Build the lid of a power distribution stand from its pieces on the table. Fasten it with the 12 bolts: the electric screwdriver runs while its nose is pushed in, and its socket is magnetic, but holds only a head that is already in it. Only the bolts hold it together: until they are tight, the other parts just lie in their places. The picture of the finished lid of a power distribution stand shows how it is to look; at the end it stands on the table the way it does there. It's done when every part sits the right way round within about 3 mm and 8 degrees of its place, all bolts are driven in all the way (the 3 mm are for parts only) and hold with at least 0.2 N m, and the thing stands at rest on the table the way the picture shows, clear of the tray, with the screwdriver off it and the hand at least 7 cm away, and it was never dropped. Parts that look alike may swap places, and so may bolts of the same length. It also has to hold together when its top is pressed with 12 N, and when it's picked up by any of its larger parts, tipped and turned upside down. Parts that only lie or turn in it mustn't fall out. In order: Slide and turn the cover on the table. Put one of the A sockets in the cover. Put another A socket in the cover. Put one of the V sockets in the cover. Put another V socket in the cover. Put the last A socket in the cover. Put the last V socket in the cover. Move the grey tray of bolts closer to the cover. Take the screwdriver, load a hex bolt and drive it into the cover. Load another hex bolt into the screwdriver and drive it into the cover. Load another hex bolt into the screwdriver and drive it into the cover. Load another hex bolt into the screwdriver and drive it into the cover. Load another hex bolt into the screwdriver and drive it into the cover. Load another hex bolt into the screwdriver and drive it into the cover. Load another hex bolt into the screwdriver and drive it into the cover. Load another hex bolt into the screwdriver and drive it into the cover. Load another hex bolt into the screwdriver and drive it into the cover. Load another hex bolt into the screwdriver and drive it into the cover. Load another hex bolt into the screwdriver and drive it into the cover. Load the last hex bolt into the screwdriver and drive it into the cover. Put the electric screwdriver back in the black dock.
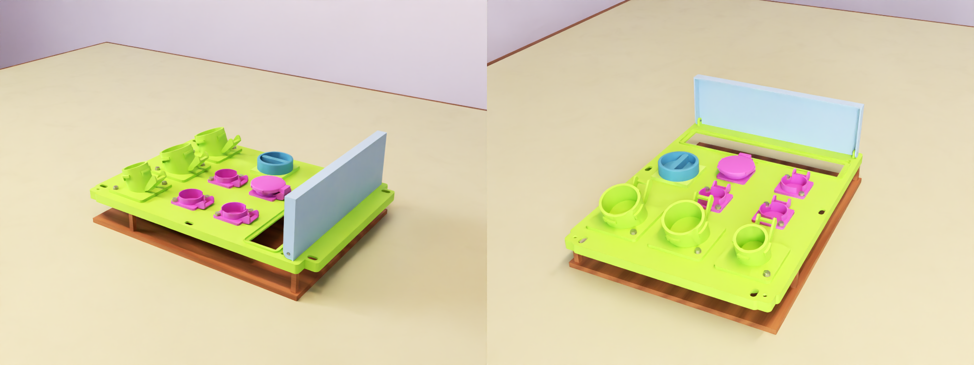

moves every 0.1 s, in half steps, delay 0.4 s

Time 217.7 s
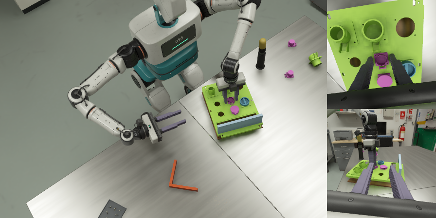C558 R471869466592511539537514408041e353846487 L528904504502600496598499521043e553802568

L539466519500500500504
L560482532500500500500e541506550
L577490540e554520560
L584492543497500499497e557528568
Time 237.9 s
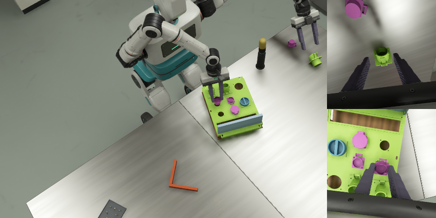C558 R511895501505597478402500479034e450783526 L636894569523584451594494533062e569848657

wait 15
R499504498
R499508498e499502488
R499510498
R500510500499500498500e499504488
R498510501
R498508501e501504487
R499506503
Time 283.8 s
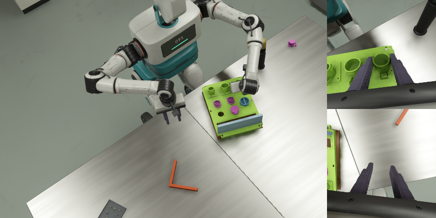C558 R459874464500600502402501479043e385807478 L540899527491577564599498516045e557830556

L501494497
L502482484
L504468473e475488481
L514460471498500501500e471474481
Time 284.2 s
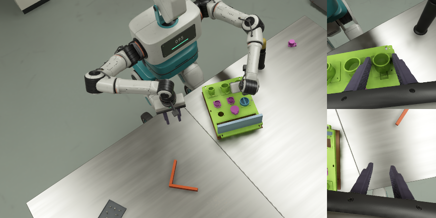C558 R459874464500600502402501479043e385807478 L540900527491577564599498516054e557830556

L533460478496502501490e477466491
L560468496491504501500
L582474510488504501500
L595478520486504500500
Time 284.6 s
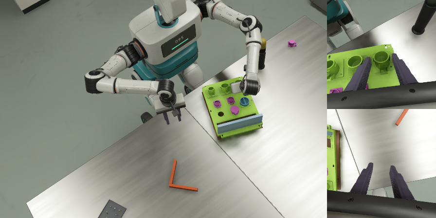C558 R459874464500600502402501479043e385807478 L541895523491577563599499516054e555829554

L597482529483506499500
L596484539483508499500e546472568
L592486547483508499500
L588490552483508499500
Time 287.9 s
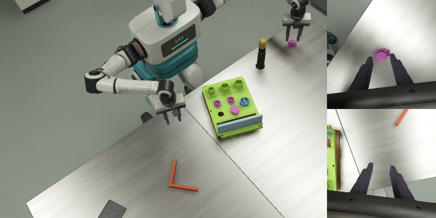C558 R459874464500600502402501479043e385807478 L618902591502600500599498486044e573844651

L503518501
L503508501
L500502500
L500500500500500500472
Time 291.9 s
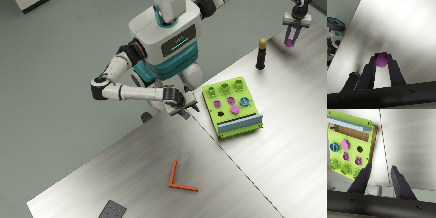C558 R480872471525594523409531473049e391813474 L611896581488599488597509478028e575841648

R608478531527494453500 L442460409460514529500
R609476533527494453500 L442458409461512528500
R606476533527494453500 L443458411458512528500e509498470
R607478530524496453500 L444456412458512528500
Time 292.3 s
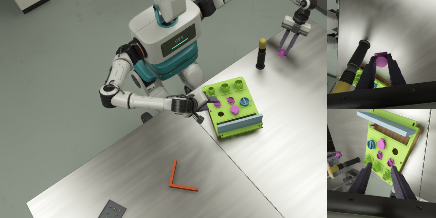C558 R507868480552572547428566478049e399820469 L596887557459584465588526460028e577837641

R605476528524498453500 L444456412457508526500
R600476524525498454500 L446458411457508526500
R580482519519500463500 L447456410457506526500
R555488514514502474500 L447456410457504526500
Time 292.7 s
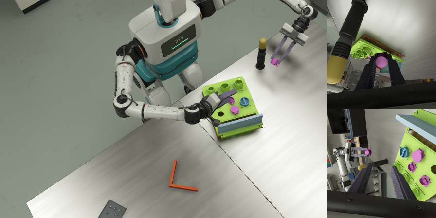C558 R531863487568540561456589490049e410835465 L583878537439560448577529443028e580836634

R527492508507502486500 L447456413456502524500e507526450
R508498502e507504503 L450460418458502523500
L461466435466500521500e503528455
Re500492500 L474476457476498514500
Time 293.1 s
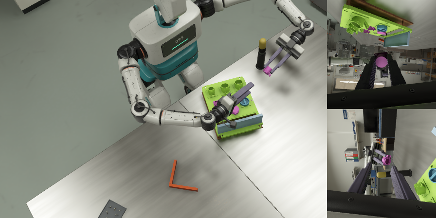C558 R550858492575509566484599504049e426852466 L571868517426528438568523430028e582840625

L488490479488498508500e501520487
hold
L500502500500500500500
hold
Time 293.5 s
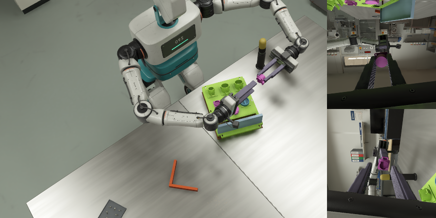C558 R552857492575505566488599506049e429855467 L561860502423500436563513424028e583845613

hold
hold
L501502502
hold
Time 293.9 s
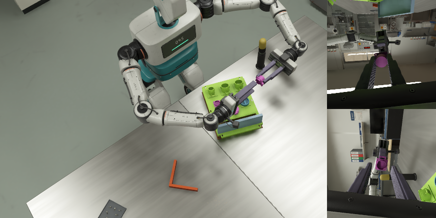C558 R552858492575505566488599506049e429856467 L560859499424494436564511424028e583847611

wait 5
R503500505
R513500516
R520500523
R522502526
R522502522498500501500
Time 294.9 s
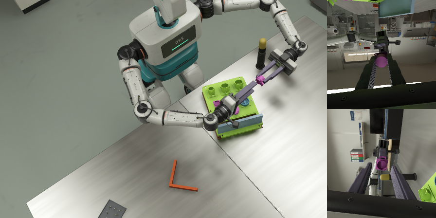C558 R552858492575505566488599506049e429856467 L560859500424494436564511424028e583847611

R521502520
R516502513
hold
hold
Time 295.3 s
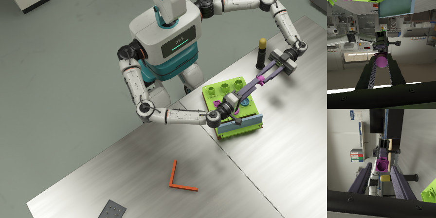C558 R556858496575505566488599506049e431856468 L560859500424494436564511424028e583847611

R500500500500500500474
hold
hold
hold
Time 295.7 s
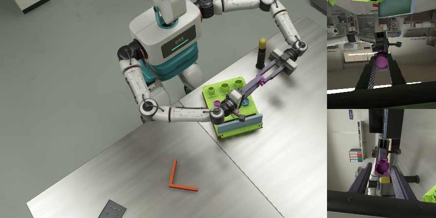C558 R559858499575506566487599506049e435856469 L560859500424494436564511424028e583847611

hold
hold
hold
hold
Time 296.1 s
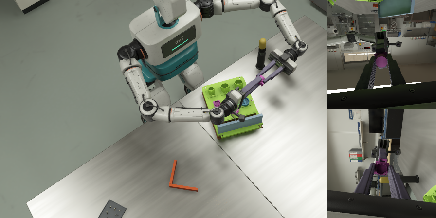C558 R559858499575506566487599505034e435856469 L560859500424494436564511424028e583847611

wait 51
L500500500500500500515
L500500500500500500513
hold
hold
hold
hold
R494506499496500505500 L509500506
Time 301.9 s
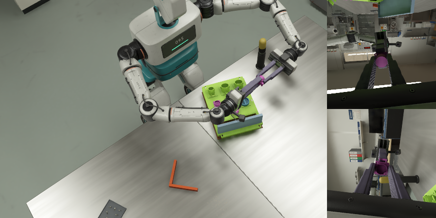C558 R559858499575506566487599505034e435856469 L560859500424494436564511424029e583847611

R483516497489502517500 L524502518
R469526494481504529500 L533498531502500496500
R457540493473506542500 L536490539502500489500
R449546488467508548500 L524474544507498474521
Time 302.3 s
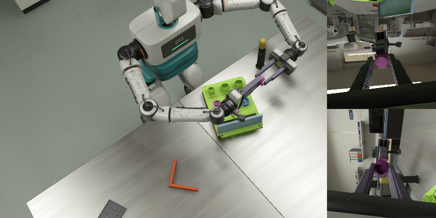C558 R559859499575507566487599505034e435856469 L560859500424494436564511424041e583847611

R445546486466510549500 L505458547513498455500
R444544485464512551500 L490452550516500441500
R443544483464514551500 L487458552520502436500e483438547
R442544481463516549500e511392548 L491472554520502433500
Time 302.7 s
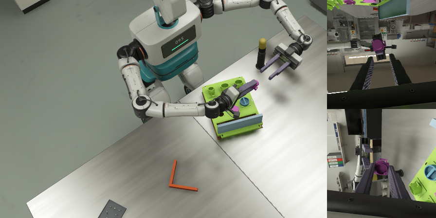C558 R551866498572535560463592491034e429843467 L567858507424500435565509424041e583846615

R441542480462516547500 L492486556522506432500
R441540480461516546500 L494500559523508434500
R441540480461518546500 L496508558526510435500
R438536479460520544500 L497508560527512436500
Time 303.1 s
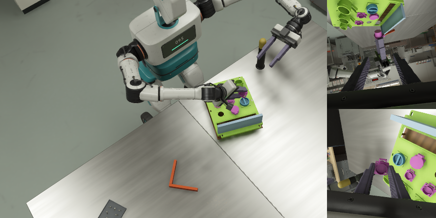C558 R539876494557573539430567475034e426820472 L566848518433541438564489424062e581834627

R438530479460520541500e547452570 L495508561528514438500e484452498
R446528481463516534500e544474555 L498510562531516438500
R458528485470512527500e539492537 L498510562533516437500
R473530492481508518500e531504518 L498514559535516441500
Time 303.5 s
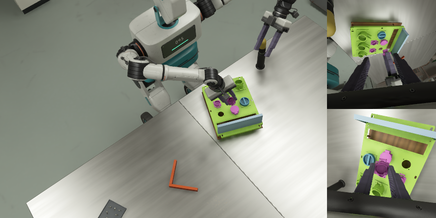C558 R525884490530595508409531471034e432800485 L564848531461578452550474417062e578825632

R489534498491504508500e522512500 L498518559537516444500
R497530499 L500526558538516446500
R501514502500500500500e502510492 L503534555537516451500
R501502502 L512548547529512464500
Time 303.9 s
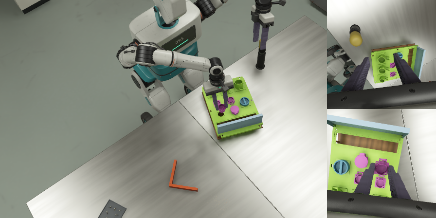C558 R515891486506598481402502478034e441793497 L564850545499597474527475407062e574816631

L524564529517506479500
L529568514511502491500
L525558505e512520504
L517538501
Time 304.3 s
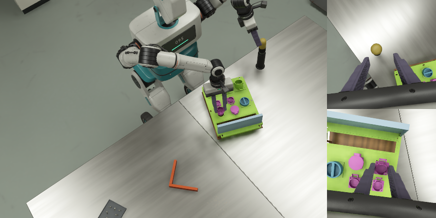C558 R514896486504598478402499479034e444796496 L565857557536593498509494401062e571807626

L508516502
hold
hold
hold
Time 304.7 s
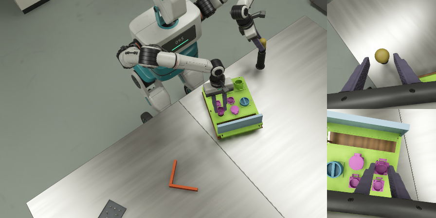C558 R514895486504598478402500479034e444796496 L571870560543590504507501400062e573811626

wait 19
R500502500
R500506500
R500510500
R500510500
R501510502
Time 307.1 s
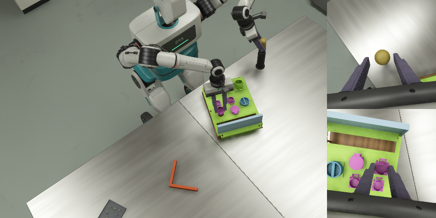C558 R514895486504598479402500479034e444796496 L571871560542590503507500400062e573812626

R501510502
R499506503
R499502506
R498500508
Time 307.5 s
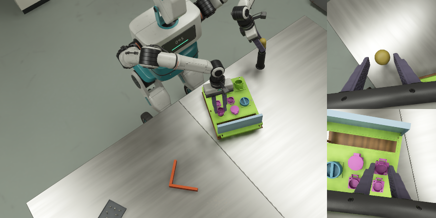C558 R514897486504598479402499479034e444797496 L571871560542590503507500400062e573812626

R499502506508500502500
R499504506517500503500
R499504503522500504500
R500506500522500504500
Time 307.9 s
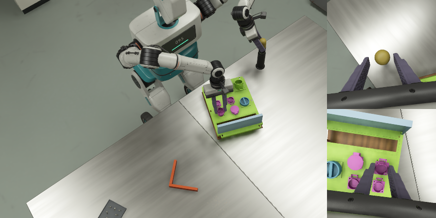C558 R514899486504598479402500479034e445797496 L571871560542590503507500400062e573812626

R500508500521500506500
R501510502517500503500
R501512502511500502500
R501512502
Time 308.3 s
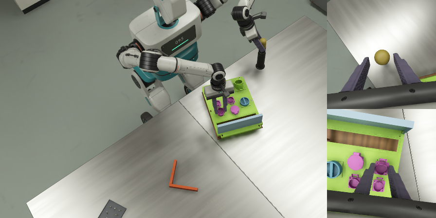C558 R514899486503599487402500479034e444800492 L571871560542590503507500400062e573812626

R500512500504500499500 L500500500
R500512500503500501500
R500512500
R500510500
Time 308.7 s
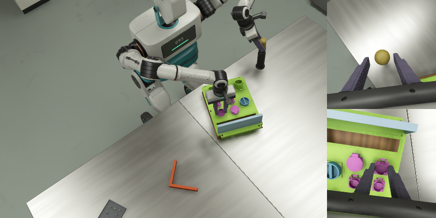C558 R514900486500600497402500479034e444806487 L571871560542590503507500400062e573812626

R500508500
hold
hold
hold
